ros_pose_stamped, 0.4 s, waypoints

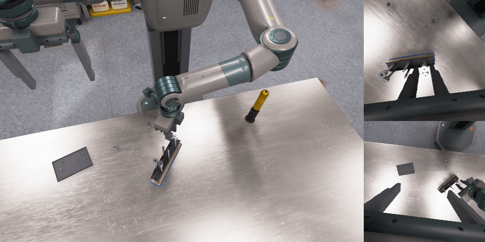R 505 -399 500, 0 0 -100, 4 100 0, 128. L 549 -142 168, 0 1 -100, -76 64 0, 30. Camera 922 -217 922, -48 15 -87, 25 97 3
right_pose: {position: {x: 0.5047, y: -0.3993, z: 0.4999}, orientation: {x: -0.020, y: -1.000, z: -0.001, w: 0.002}}
right_gripper: {position: 0.1280}
left_pose: {position: {x: 0.5486, y: -0.1418, z: 0.1677}, orientation: {x: -0.421, y: 0.907, z: 0.003, w: 0.001}}
left_gripper: {position: 0.0299}

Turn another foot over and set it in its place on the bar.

right_pose: {position: {x: 0.4965, y: -0.3962, z: 0.4055}, orientation: {x: -0.308, y: -0.951, z: 0.013, w: 0.025}}
left_pose: {position: {x: 0.5439, y: -0.0850, z: 0.2220}, orientation: {x: -0.383, y: 0.924, z: -0.009, w: 0.006}}
